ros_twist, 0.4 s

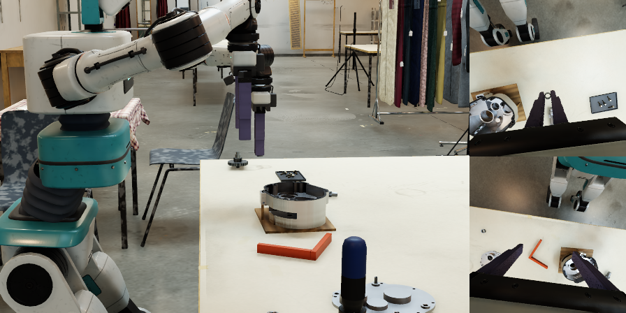R 402 -158 269, 0 0 -100, 0 100 0, 128. L 471 252 136, 0 1 -100, 0 100 1, 16. Base. Camera 317 -1601 519, 4 98 -21, 100 -5 -1

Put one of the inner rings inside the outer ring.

right_twist: {linear: {x: 0.000, y: 0.000, z: 0.000}, angular: {x: 0.00, y: 0.00, z: 0.00}}
right_gripper: {position: 0.128}
left_twist: {linear: {x: 0.042, y: -0.213, z: -0.006}, angular: {x: -0.01, y: 0.00, z: 0.00}}
left_gripper: {position: 0.009}
cmd_vel: {linear: {x: 0.000, y: 0.000}, angular: {z: 0.000}}
